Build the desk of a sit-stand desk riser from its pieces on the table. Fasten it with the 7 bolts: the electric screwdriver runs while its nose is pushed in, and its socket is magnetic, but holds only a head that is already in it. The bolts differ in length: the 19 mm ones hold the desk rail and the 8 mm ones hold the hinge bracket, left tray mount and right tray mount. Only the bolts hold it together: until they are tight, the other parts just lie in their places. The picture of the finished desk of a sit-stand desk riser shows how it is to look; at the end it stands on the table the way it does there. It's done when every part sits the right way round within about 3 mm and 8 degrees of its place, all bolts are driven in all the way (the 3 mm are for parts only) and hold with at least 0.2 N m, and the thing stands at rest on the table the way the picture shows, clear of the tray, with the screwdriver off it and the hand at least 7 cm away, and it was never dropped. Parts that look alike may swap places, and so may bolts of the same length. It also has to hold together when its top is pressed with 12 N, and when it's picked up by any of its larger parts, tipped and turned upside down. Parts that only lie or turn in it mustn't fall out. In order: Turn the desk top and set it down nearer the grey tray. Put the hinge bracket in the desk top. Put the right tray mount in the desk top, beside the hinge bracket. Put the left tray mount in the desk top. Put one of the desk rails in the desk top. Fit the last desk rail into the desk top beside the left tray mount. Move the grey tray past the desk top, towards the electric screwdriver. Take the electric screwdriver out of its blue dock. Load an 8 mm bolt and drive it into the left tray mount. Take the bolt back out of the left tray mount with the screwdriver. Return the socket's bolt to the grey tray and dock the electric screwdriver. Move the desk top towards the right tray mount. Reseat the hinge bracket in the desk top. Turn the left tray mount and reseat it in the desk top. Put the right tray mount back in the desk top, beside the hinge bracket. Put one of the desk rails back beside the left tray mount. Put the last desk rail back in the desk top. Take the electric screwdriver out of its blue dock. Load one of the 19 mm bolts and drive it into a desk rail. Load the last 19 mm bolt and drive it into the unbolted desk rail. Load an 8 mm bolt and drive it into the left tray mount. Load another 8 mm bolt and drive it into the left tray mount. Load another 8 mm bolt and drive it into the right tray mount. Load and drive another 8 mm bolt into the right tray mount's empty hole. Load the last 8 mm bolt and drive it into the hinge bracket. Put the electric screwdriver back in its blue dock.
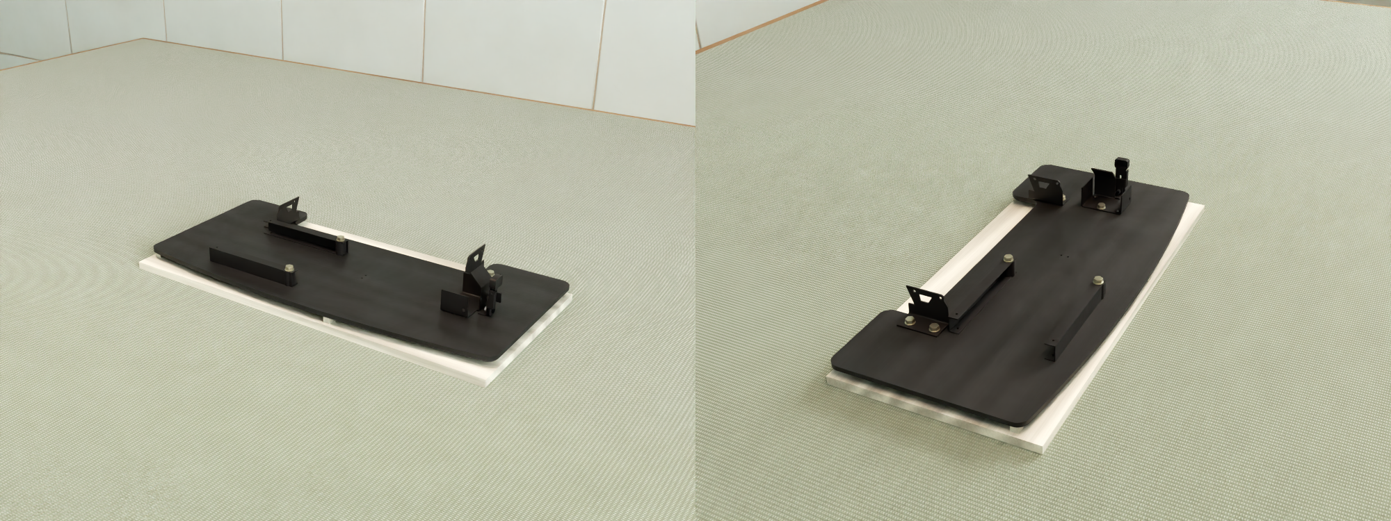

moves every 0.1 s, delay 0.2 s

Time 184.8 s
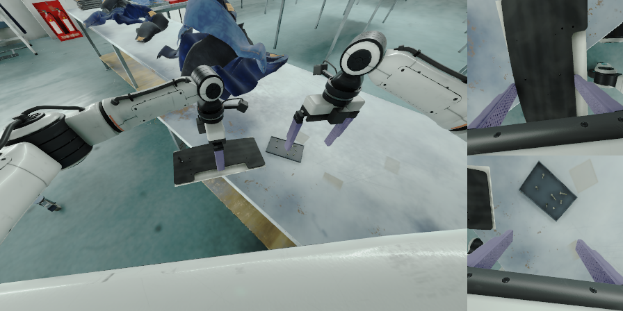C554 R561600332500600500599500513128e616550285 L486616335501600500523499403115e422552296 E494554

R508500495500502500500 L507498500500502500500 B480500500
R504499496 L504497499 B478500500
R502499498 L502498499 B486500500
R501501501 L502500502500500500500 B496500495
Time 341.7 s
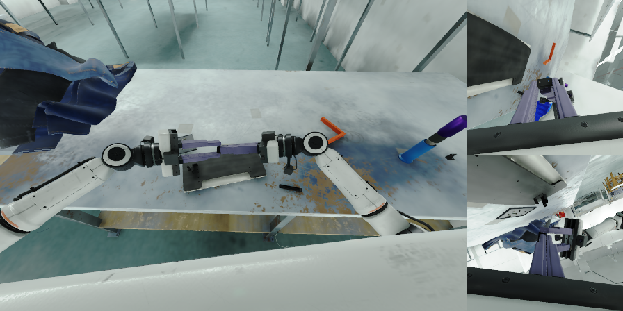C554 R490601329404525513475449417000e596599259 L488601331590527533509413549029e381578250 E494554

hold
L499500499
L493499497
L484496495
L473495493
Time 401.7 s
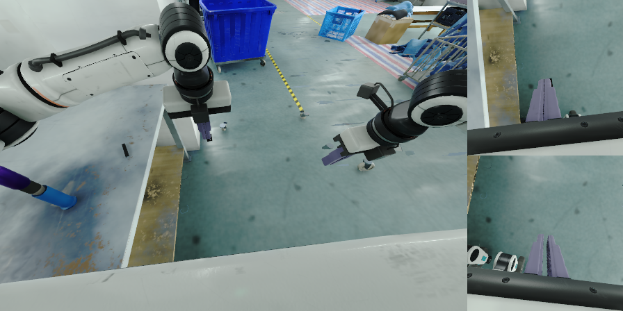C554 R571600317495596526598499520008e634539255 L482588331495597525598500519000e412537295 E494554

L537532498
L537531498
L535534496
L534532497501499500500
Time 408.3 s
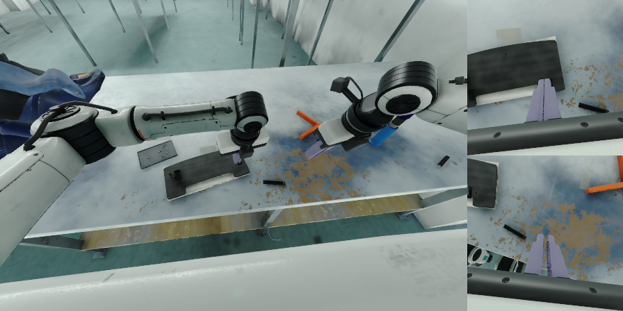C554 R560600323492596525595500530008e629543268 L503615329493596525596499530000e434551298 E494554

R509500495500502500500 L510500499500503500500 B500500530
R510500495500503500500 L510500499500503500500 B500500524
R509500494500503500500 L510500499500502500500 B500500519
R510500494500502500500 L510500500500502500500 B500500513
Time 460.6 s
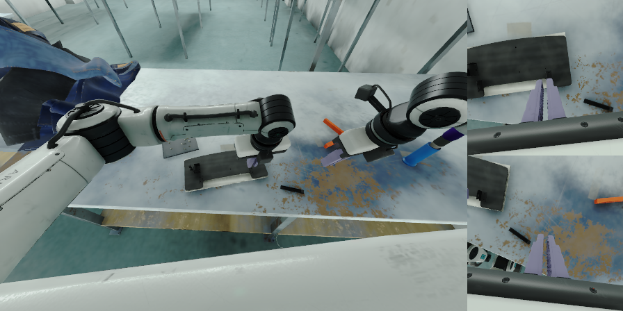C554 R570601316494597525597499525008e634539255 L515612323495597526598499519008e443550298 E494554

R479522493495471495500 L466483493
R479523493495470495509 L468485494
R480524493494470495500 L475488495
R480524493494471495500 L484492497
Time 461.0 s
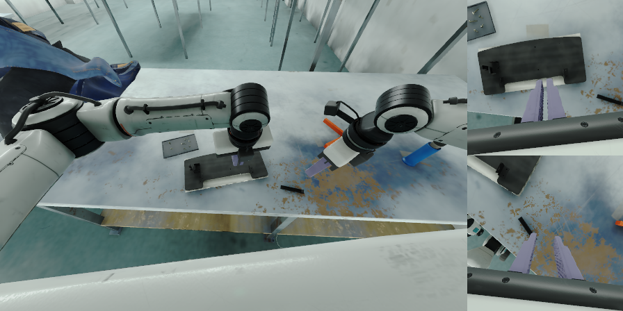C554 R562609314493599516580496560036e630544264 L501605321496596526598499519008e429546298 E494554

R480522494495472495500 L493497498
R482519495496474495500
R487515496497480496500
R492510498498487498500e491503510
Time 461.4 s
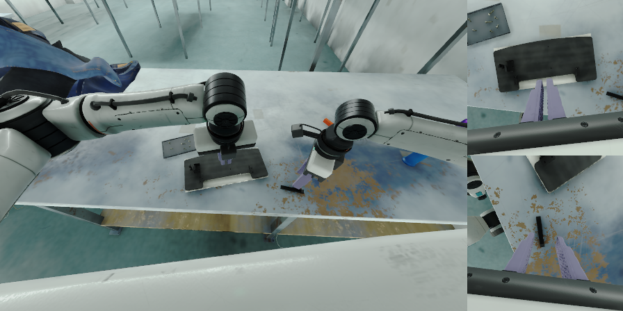C554 R554618311496600505550497587045e623552276 L494602319496596526598499519008e422545297 E494554

R497504499
R499500500500499500500
hold
R500500500
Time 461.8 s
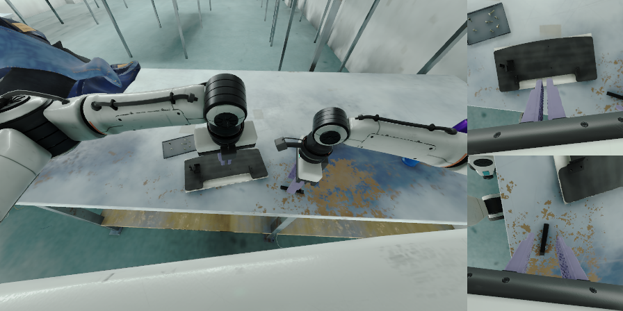C554 R549624310500600501525499597045e618555281 L494602319495597526598500519008e422545297 E494554

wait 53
R500501500500500500479
R500507500
R500514500
R500516500
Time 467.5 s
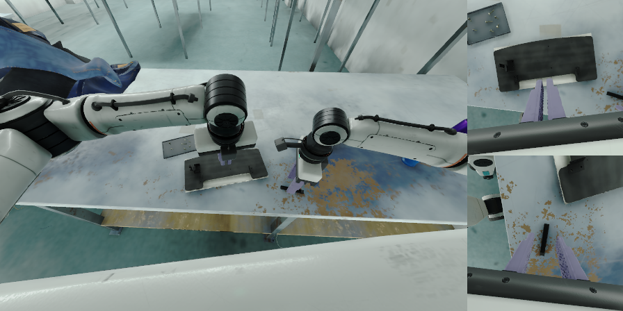C554 R549624310500600501525499597045e618555281 L494602319495597526598500519008e422545297 E494554

R500514501
R501511500
R501508500
R501506500
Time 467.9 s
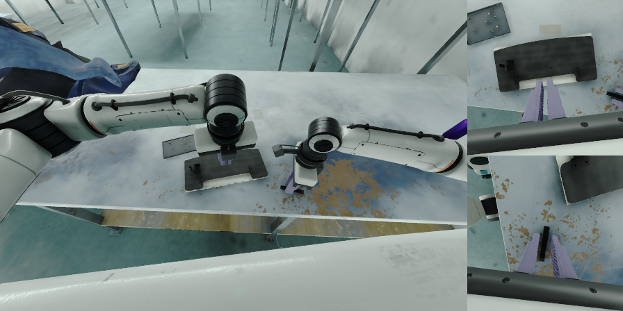C554 R549631310500600500525500597024e618557281 L494602319495597526598500519008e422545297 E494554

R500505501
hold
R500501500
R500500500500501500476
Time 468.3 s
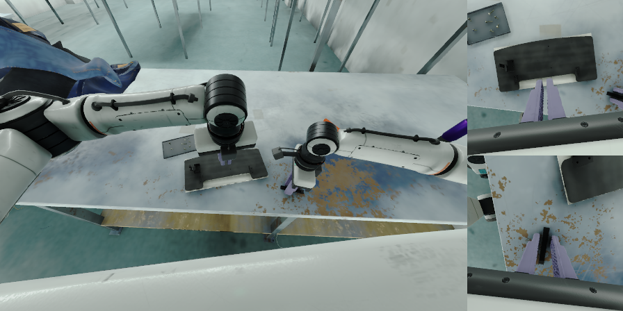C554 R549634310500600500525500597024e617558280 L494602319495597526598500519008e422545297 E494554

R500500500
hold
hold
hold
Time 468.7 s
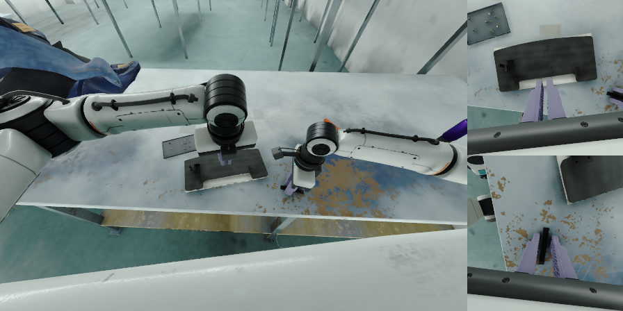C554 R549634310500600500526500597015e617558280 L494602319495597526598500519008e422545297 E494554

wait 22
R500499500 L500500501499501499508
R501492500 L497499503497503495500
R500483500 L494499507494506491521
R495475501498504502500 L489499510490511485500
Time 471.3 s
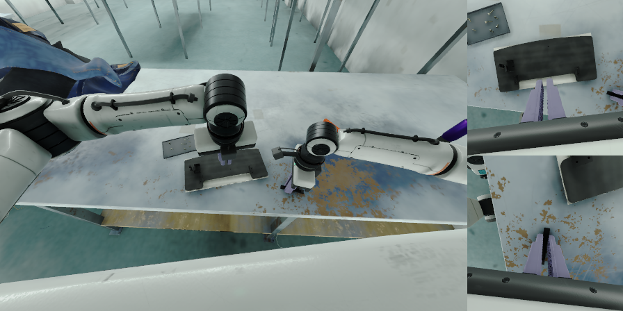C554 R549634310500600500526500597010e617558280 L494602319496597526598499519008e422545297 E494554

R487471504496510504500 L486498513487515479528
R477477508493518507500 L485496515485516476500
R469487511491524510500 L485495515485516476500
R466493512491526512500 L485495516486516476500
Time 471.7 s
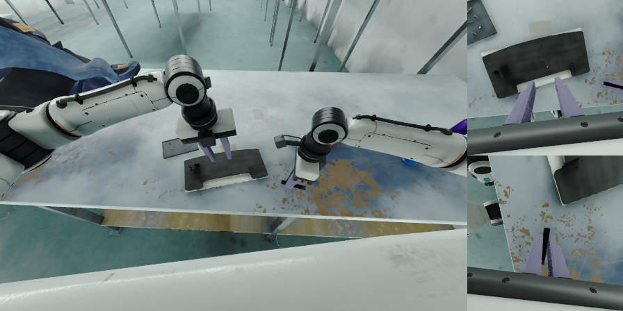C554 R547624311497600498533503594010e617556282 L490601323520597510598479505042e407550291 E494554

R465494513491527512500e491505508 L484494515486516476500
R465492513490527512500 L487496511488515478500
R464491514490527512500 L493500507490512482505
R465493513491527512500 L501505501494507490500
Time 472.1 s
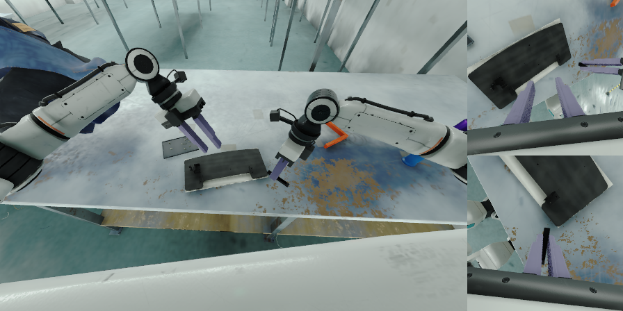C554 R532619316478597489564523573010e612557286 L482598330553582479583444492042e401557286 E494554

R467493513491527512500 L507509497
R467493514491527512500 L506507496500501501497
R466492516491528512500 L502503498500500501500
R466492515491528512500
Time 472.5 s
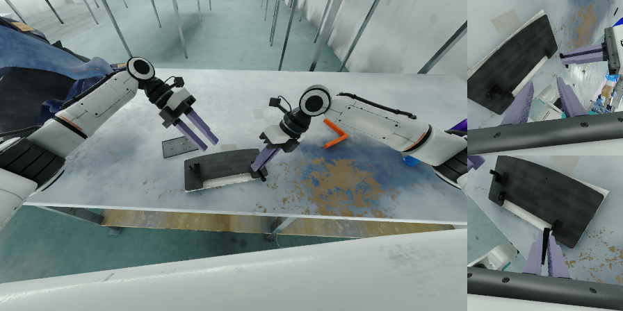C554 R517615322456589488581545537010e609561288 L482600331564569465570430489047e407560288 E494554

R466491515491527511500
R466492515491526511500
R468492516491525511500e492508502
R476493513493520509500
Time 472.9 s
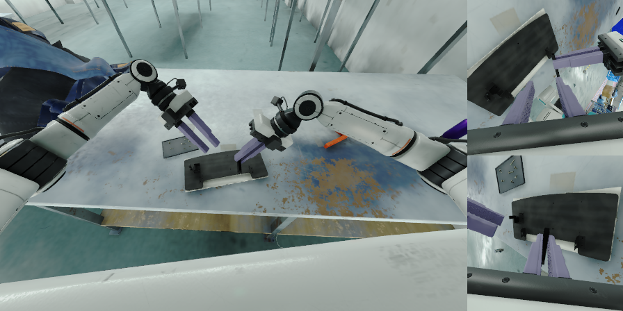C554 R504613328440580497580560500010e606566288 L483600331563569465571430489044e407561288 E494554

R484494509496514506500
R492497504498507503500
hold
hold
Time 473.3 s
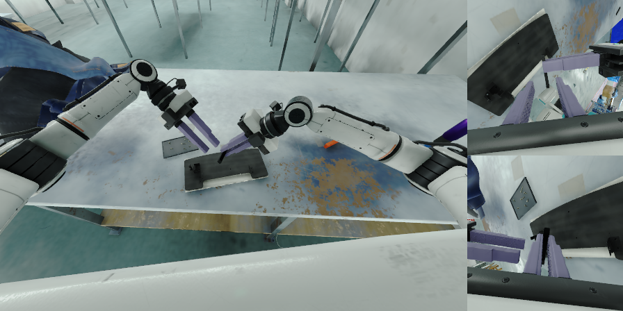C554 R491609334430571511564569466010e602569289 L483600331563569465571430489044e407561288 E494554

R500500500
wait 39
L500500500500500500487
L501502500
L503504499500500500474
L504505498
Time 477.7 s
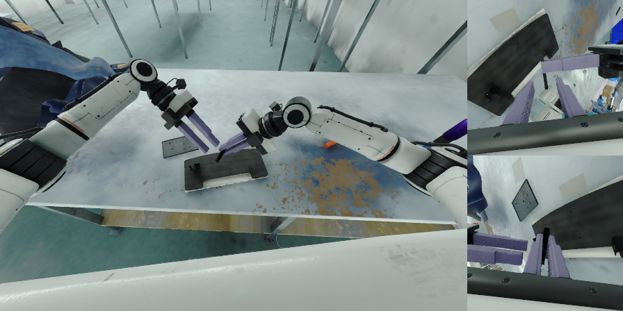C554 R491609335430570511563569464010e602569289 L483600331563569465571430489044e407561288 E494554

L504504497
L504504497
L504504498
L505505498
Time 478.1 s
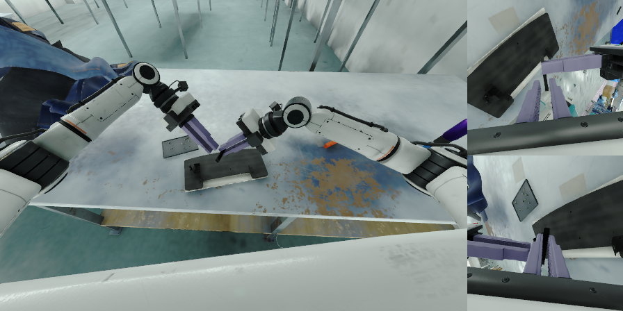C554 R491609335430570511563569464010e602569289 L484602330563569465571430489018e407562288 E494554

L505505498500500500503
L505505497
L506506496
L506506497
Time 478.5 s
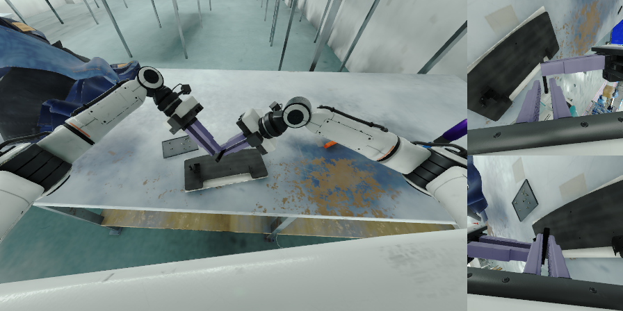C554 R491609335430570511563569464010e602569289 L486604329563569465571430489018e408563287 E494554

L505505497500500500503
L504505498500500500495
L503504499
L502502500
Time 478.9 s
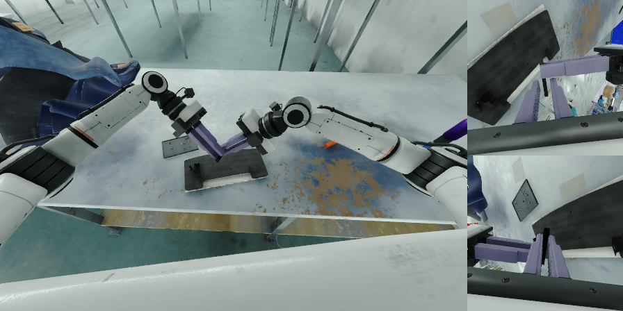C554 R491609335430570511563569464010e602569289 L488606328563569465571430489021e408564287 E494554

hold
L501500500500500500484
hold
hold
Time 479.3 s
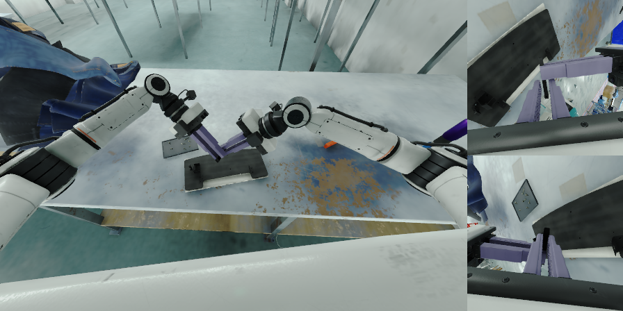C554 R491609335430570511563569464010e602569289 L489608327563569465571430489016e409565287 E494554

hold
hold
hold
hold
L500500500
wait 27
R500501500500501500514
R500501500500501500506
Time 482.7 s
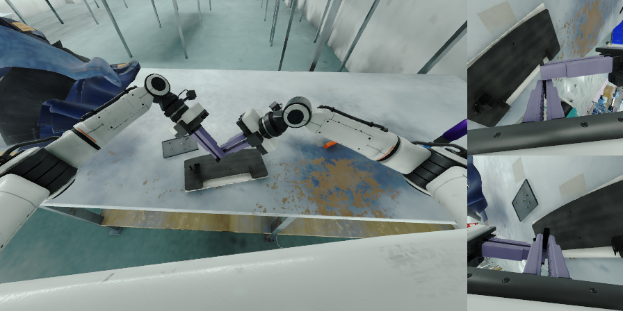C554 R491609335430570511563569464010e602569289 L489608327563569465571430489006e409565287 E494554

hold
hold
hold
hold
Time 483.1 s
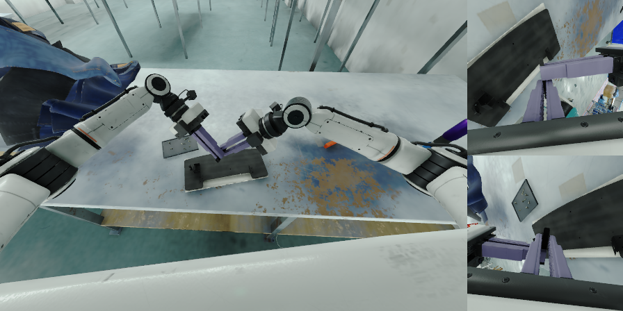C554 R491609335430570511563569464014e602569289 L489608327563569464571430489006e409565287 E494554

R503496500
R510491499
R521488499
R533489499
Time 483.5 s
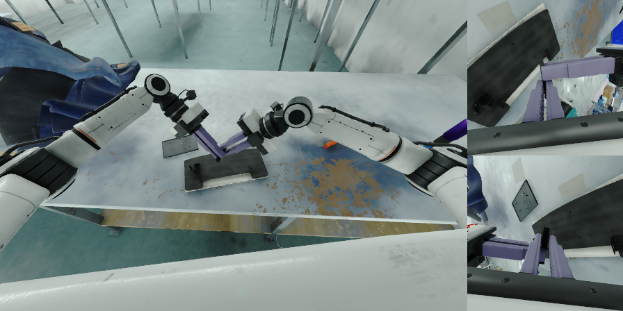C554 R491608335430570512563569464016e603569289 L489608327563569465571430489006e409565287 E494554

R540490499 L501501501502503501500
R543490499 L502503503505507503500
R544491500 L504507506509513505500
R545492499 L505511509513519507500
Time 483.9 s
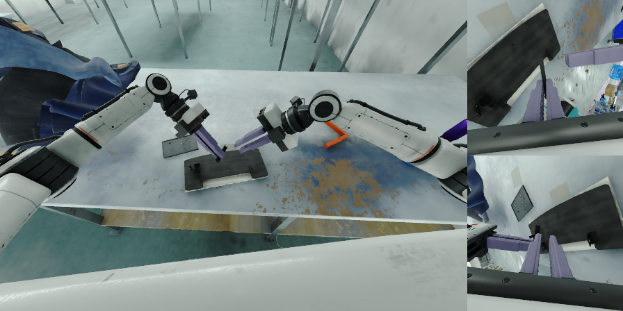C554 R507603334430570512563569464016e612565283 L490608328561571464571431485006e409565287 E494554

R544492499 L506513512516522509500e528482516
R543492499500499500500 L507513514517523510500
R536494500 L507512515517523509500
R526495500 L506512515517524509500
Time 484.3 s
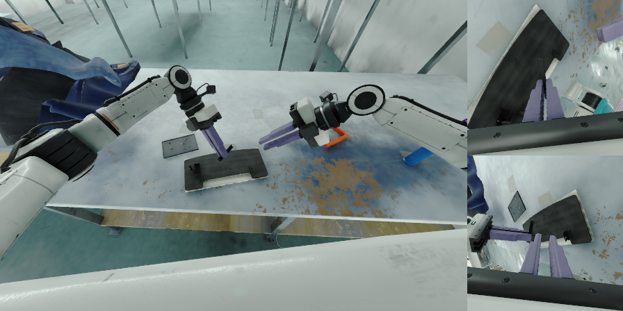C554 R526599334430570512563569464016e623558272 L492613332542584465568445452006e420559293 E494554

R515497499 L506512516518524510500
L508511517518523509500
R501500500 L509511516517523509500
L508511515516522509500
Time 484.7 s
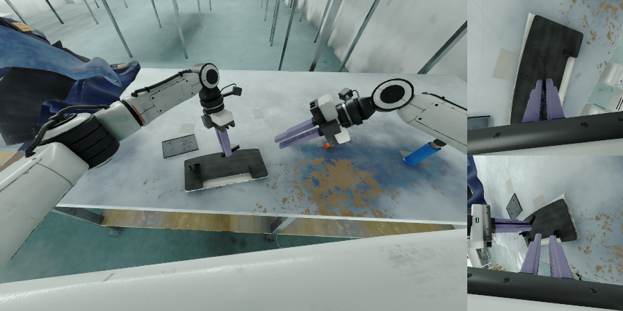C554 R536597333430570512563569464016e628553265 L495618338518596477550471418006e433554297 E494554

L507509513514519507500
L505505511510514505500
L503503507506508503500
hold
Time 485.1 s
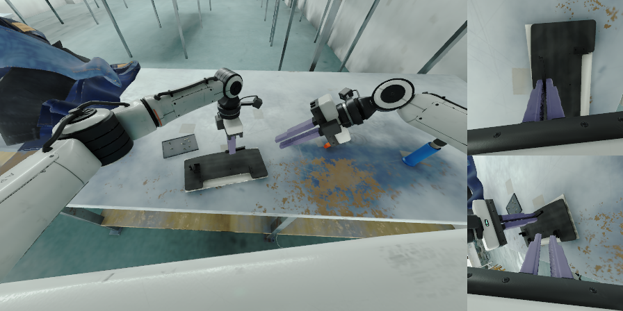C554 R536597333430570512563569464016e628553265 L498623345502600496523496403006e440552298 E494554

hold
hold
hold
hold
hold
